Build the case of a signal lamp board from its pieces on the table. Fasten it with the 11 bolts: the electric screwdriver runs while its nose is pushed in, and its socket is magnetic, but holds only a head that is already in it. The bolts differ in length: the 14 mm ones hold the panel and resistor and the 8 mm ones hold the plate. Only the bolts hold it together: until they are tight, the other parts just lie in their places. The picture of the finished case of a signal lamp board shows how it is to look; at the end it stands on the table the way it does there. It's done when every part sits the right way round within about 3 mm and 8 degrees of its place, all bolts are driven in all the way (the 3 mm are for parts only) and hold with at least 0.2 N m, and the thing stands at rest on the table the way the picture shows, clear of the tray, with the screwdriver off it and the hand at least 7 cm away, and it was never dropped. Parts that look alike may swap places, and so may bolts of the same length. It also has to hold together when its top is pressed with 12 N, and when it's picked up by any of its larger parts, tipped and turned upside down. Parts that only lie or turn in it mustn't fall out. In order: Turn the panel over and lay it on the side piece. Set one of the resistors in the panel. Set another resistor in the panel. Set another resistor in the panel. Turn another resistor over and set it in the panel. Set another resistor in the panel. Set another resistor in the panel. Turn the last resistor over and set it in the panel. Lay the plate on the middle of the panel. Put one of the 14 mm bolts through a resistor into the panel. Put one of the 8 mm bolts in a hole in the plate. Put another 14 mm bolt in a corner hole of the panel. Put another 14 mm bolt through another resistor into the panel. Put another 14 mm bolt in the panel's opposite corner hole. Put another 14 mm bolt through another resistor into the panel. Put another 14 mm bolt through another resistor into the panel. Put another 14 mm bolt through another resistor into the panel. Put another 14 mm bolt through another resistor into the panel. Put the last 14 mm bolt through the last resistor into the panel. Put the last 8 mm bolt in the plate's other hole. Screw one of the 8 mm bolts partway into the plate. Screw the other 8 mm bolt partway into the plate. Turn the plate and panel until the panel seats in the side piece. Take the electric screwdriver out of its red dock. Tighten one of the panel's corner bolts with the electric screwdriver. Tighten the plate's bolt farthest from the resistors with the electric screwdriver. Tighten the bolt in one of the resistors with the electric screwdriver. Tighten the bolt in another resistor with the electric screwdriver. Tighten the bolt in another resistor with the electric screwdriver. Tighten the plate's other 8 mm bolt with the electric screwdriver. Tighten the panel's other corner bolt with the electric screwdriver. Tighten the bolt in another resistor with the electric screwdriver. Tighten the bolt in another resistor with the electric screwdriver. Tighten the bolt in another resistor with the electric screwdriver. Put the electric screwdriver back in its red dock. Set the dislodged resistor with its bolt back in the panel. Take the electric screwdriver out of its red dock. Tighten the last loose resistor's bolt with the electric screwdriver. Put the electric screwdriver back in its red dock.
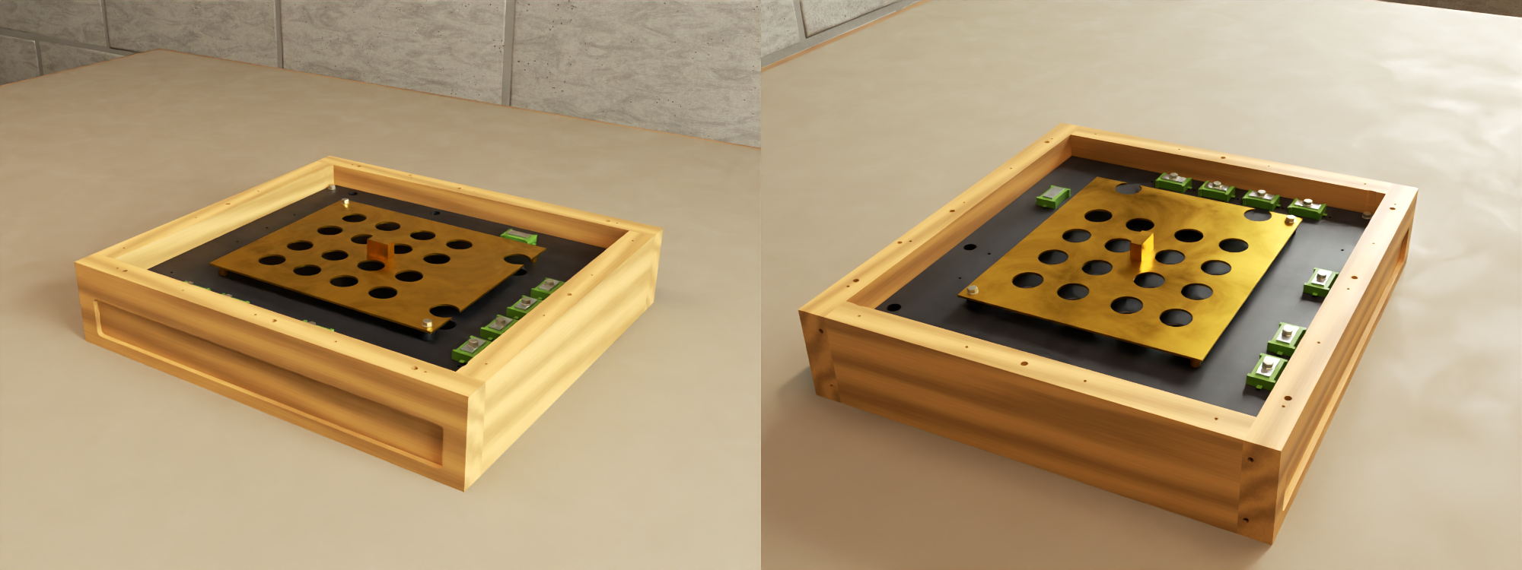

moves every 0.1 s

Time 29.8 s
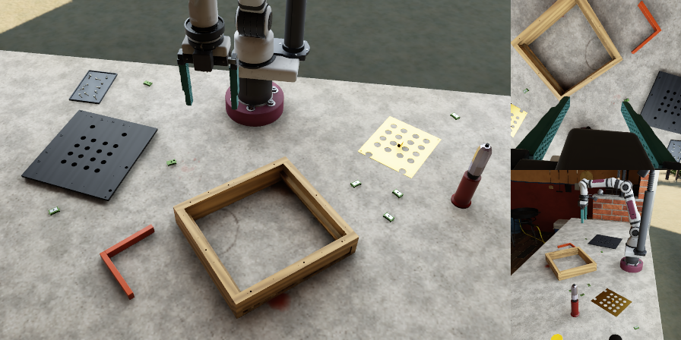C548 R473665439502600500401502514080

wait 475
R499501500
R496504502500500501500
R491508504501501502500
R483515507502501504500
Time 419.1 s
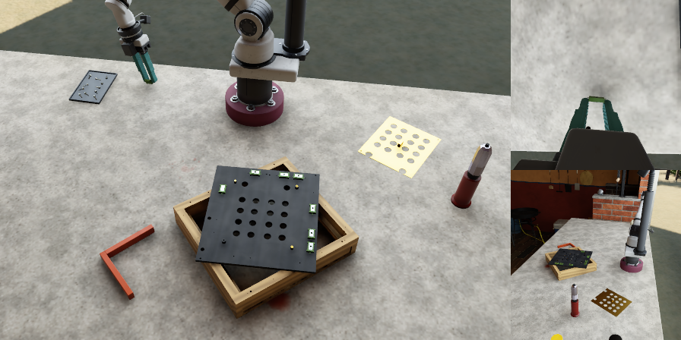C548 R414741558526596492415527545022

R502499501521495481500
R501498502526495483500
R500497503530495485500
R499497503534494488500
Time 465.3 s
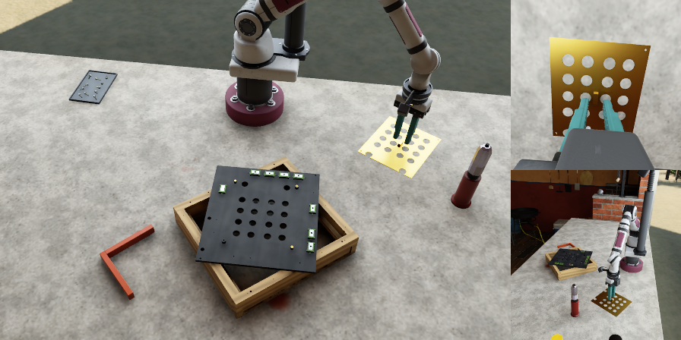C548 R593738492499600500578501438022

R501503501500499500500
R501505501
R500506501
R500505501
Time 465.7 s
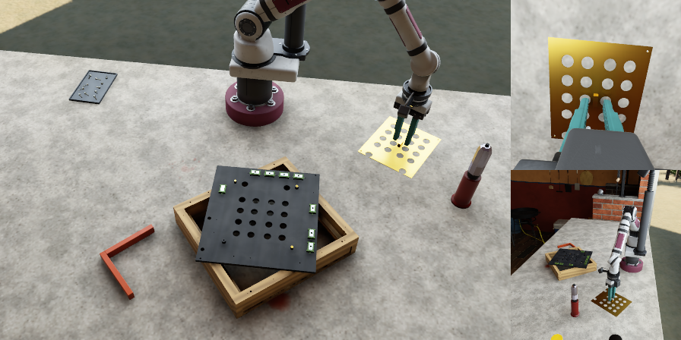C548 R593740492499600500579501439022

R501505502500499500500
R501505501
R500505500
R499505500
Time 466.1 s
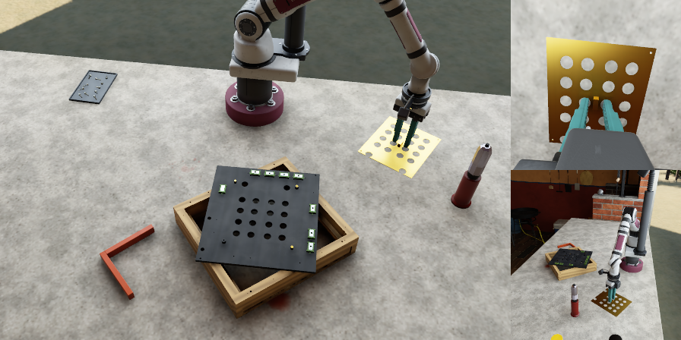C548 R593742492499600500580501439022

R499505500
R499504500
hold
hold
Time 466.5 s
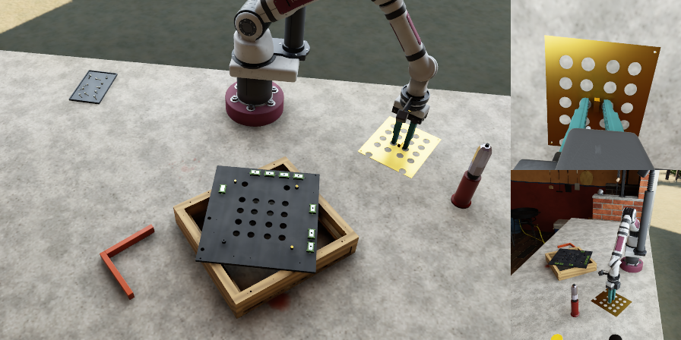C548 R593744492499600500580501439022

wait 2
R501500500500500500478
hold
R500500500
hold
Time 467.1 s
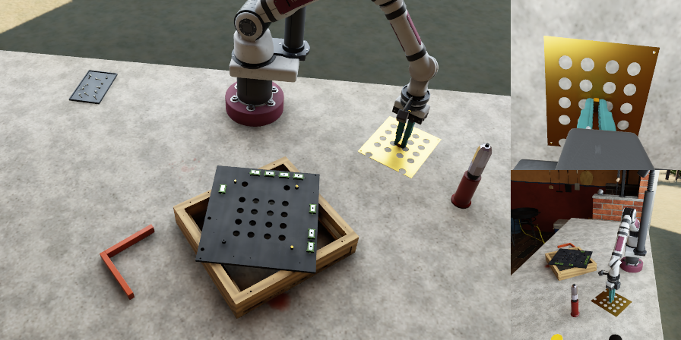C548 R593744492499600500580501439008

hold
hold
hold
hold
hold
hold
R500500500500500500500
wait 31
R500496500
R500490500
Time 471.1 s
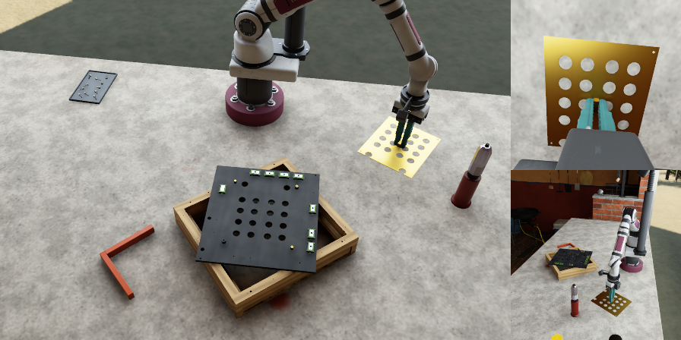C548 R593743492499600500579501439007

R500481500
R500472500
R498468496500503500500
R495470490500508500500
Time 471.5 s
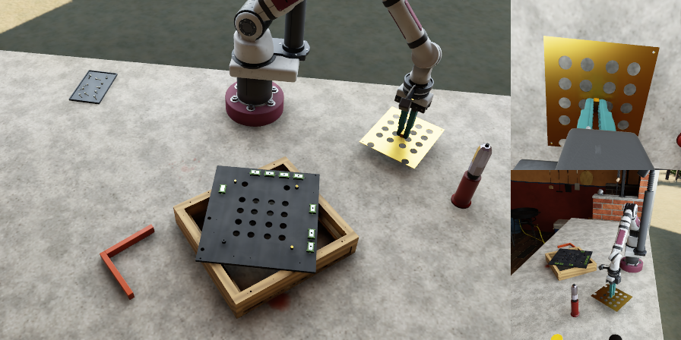C548 R592733492499600500578501438007

R490476481500514500500
R485483473500519500500
R480489465500524500500
R476494461500528501500
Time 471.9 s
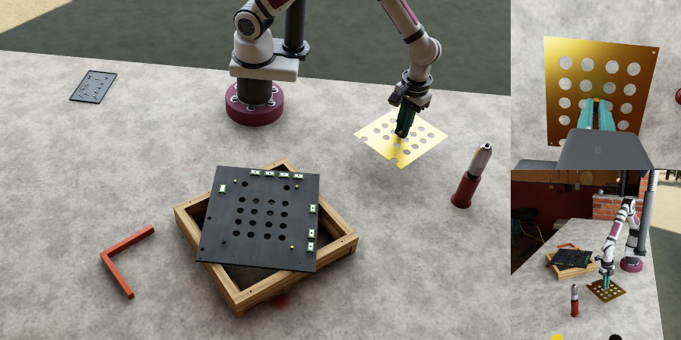C548 R587725481500600501559501419007

R473495460500529501500
R470495459499529500500
R469494461499529500500
R468494462499529501500
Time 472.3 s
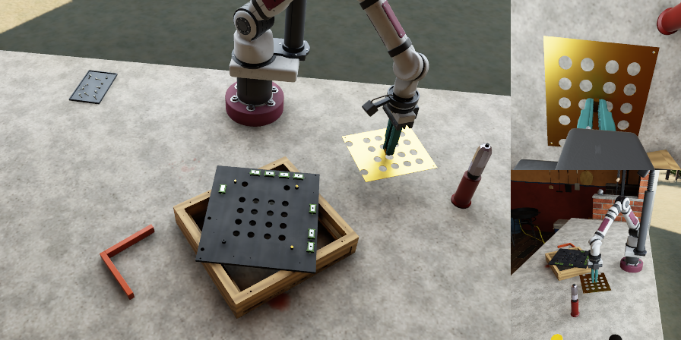C548 R575723464501600502520501402007

R467494464499529501500
R465493466499529501500
R463493468500530500500
R462494470500530500500
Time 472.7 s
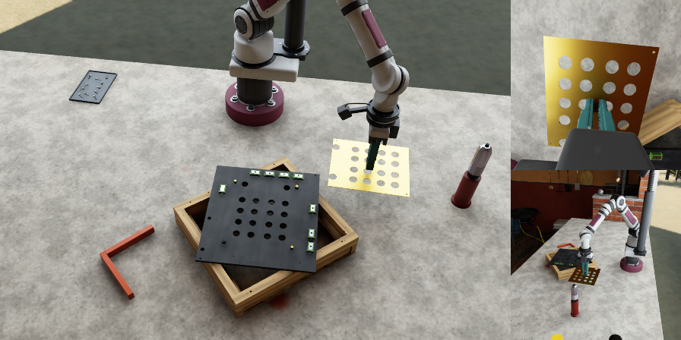C548 R560721449501600501476502403007

R461494471499529501500
R461493471499528501500
R460494472499529501500
R458495475500529501500
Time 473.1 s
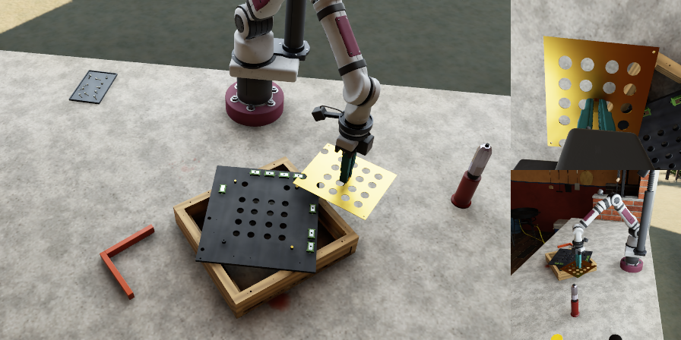C548 R544718437501600501438501422007

R456496477500529501500
R455496479499529501500
R454495481499530501500
R455494483500529500500
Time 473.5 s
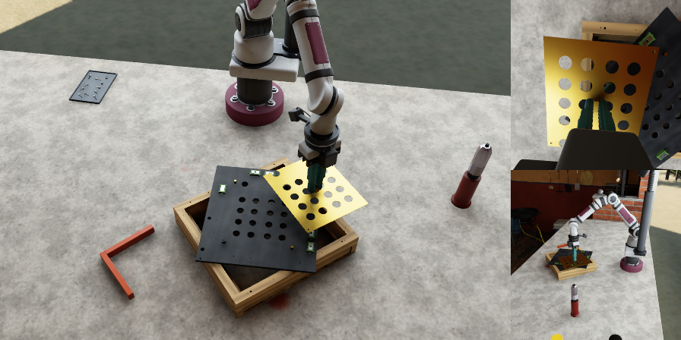C548 R525716428501600501411501455007

R454494484500529501500
R453494485499529501500
R456497487499527501500
R461500490500524501500
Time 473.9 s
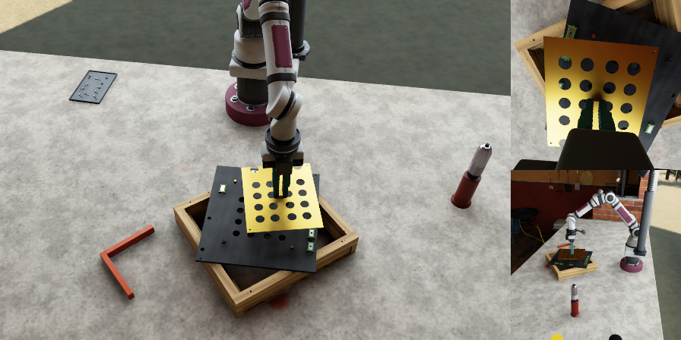C548 R506714421501600500400501495007

R473507494500516501500
R487515496499507501500
R496518499
R499514500500501500500
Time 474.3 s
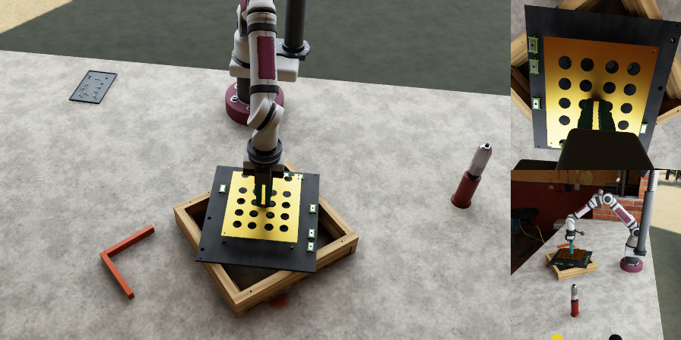C548 R499720420500600500401500510007

R500509500
hold
hold
hold
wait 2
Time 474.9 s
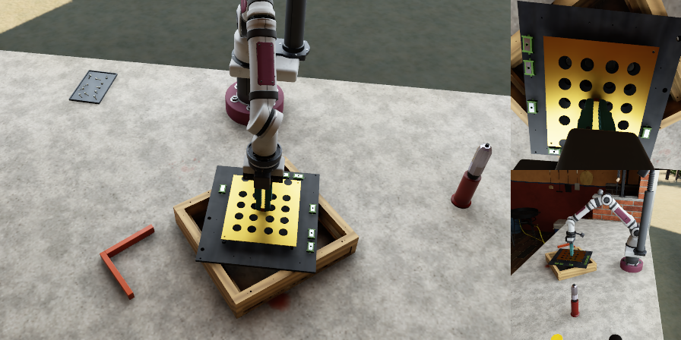C548 R499722420500600500401500511007

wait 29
R500500500
R499501500
R499503500501500500500
R499503500
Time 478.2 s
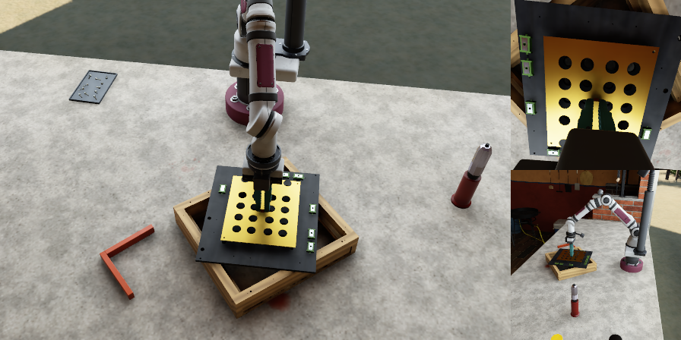C548 R499723420500600501401500511007

R500503500
R500502499
R500502499
R500502500
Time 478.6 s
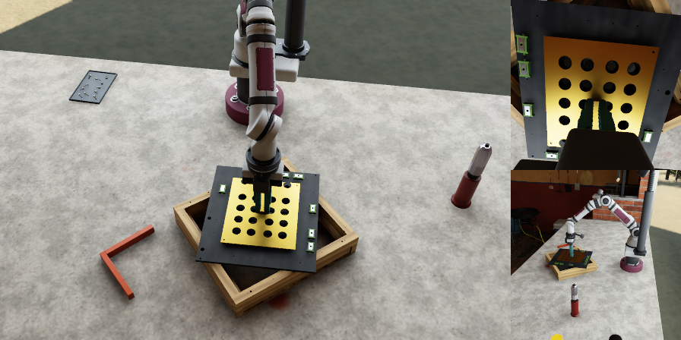C548 R499725419501600501401500511007

R500502500
R500503500
R500499500
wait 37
R500500500500500500514
R500500500500500500512
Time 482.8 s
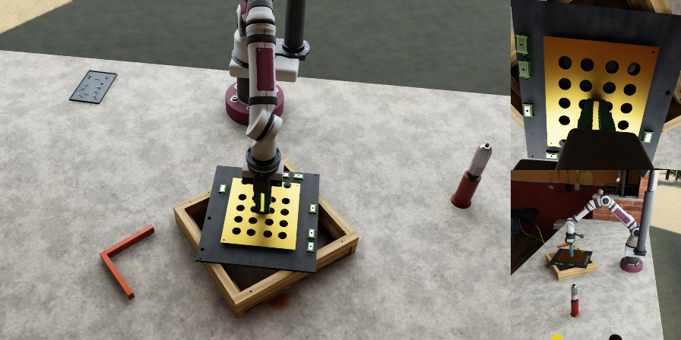C548 R499725419500600501401500511007

hold
hold
R500498500
R500494501
